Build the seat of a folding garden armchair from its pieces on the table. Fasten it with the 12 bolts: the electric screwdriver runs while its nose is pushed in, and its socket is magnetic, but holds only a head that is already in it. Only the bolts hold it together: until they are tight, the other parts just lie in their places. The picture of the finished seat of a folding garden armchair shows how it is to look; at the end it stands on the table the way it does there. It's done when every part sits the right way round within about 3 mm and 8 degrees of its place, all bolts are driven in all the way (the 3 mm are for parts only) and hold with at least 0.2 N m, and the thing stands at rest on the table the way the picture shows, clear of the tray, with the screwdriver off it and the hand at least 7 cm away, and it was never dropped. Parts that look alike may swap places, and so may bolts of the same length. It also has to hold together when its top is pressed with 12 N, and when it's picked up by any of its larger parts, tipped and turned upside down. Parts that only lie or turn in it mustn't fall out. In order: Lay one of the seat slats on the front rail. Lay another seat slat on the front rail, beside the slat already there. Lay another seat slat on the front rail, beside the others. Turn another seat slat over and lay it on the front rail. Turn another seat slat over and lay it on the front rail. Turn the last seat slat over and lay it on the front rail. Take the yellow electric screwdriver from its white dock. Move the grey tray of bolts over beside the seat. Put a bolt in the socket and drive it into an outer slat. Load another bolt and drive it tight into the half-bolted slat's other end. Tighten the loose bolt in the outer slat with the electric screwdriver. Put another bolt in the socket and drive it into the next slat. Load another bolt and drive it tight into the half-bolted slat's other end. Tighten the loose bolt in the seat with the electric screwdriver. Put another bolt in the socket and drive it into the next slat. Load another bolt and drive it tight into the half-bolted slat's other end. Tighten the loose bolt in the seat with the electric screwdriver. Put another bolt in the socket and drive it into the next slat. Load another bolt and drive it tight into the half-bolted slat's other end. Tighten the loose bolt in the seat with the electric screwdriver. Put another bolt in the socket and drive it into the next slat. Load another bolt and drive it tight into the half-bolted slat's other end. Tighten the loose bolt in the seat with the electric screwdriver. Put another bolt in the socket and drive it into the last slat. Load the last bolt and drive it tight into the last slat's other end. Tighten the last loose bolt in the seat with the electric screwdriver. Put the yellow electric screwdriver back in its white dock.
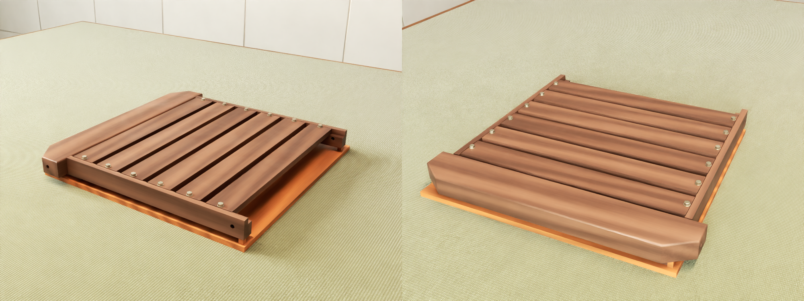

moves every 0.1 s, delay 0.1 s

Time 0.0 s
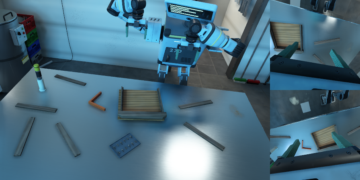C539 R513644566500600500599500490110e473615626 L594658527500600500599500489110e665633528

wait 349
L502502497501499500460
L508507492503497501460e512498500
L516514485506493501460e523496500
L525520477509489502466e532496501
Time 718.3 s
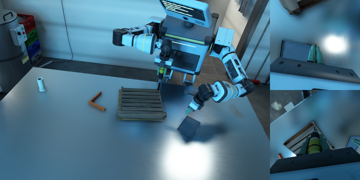C539 R560693531500600501593500464032e487640555 L598723480465591523557502582002e687685497

L464479529524499535500
L465477530524499536500
R500504500 L468478529524499535500
L473479526522498532500
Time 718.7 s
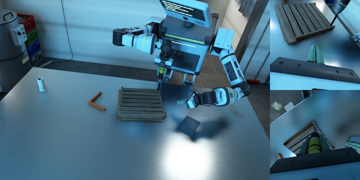C539 R560693531500600501593500464032e487640555 L583714492428550548556501583002e688697505

L478483521518498527500
L484488515512499519500
L490493509507500512500
L495496504
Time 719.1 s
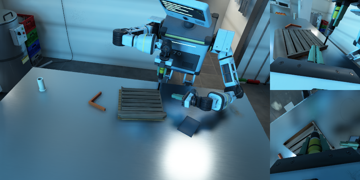C539 R560693531500600501593500464032e487640555 L576708499417516554554501584002e685708513

L499499501502500501500
L500500500501500500500
hold
hold
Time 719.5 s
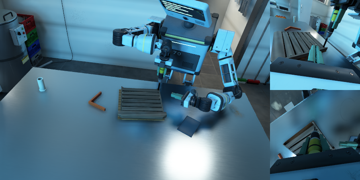C539 R560693531500600501593500464032e487640555 L576708499417515554554500584002e684708514

hold
R500501500
R500499500
hold
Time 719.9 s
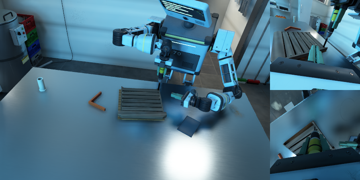C539 R560693531500600501593500464032e487640555 L576708499417515554554500584002e684708514

hold
hold
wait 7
R500501500500497500500
R500491500500496500500
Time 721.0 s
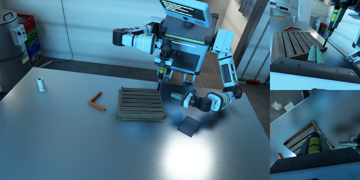C539 R560693531500600501593500465032e487640555 L576708499417515554554500584002e684708514

R500469500
R500456498
R503465494
R506474488500501500500
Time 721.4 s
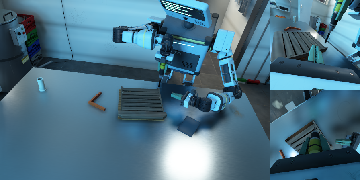C539 R560681530500600500595500467032e488633555 L576708499417515554554500584002e684708514

R508471481500502500500e514481493
R512469472499503500500 Le501499500
R518475464
R521485458500501500500
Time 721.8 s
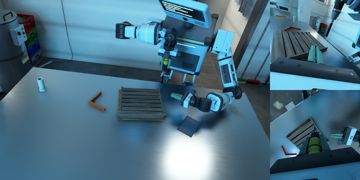C539 R565668519500600500593500464032e496625550 L576707499417515554554500584002e685708514

R521496456
R519500459
R516502467
R512503476
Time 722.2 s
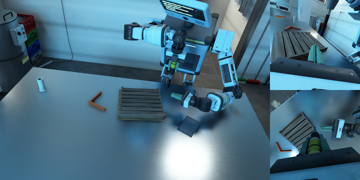C539 R573667502500600501593500464032e509625542 L576708499417515554554500584002e685708514

R508503483
R505502489
hold
R500500499
